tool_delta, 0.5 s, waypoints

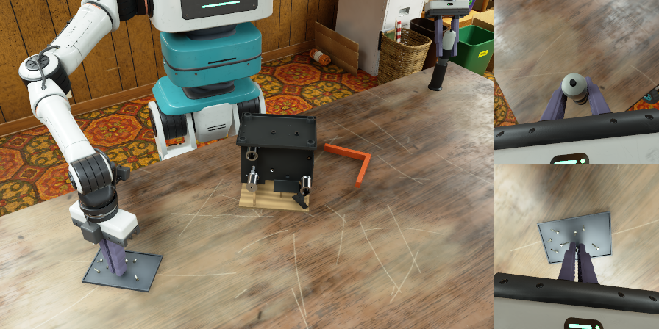R -279 772 618, 0 100 0, 88 0 -47, 6. L 655 661 1409, 2 82 -57, -100 0 -3, 37. Base. Camera 798, 0 63 78, 100 1 0

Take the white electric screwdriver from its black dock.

R505501507500500500515 L501500501500501500490 B500500500
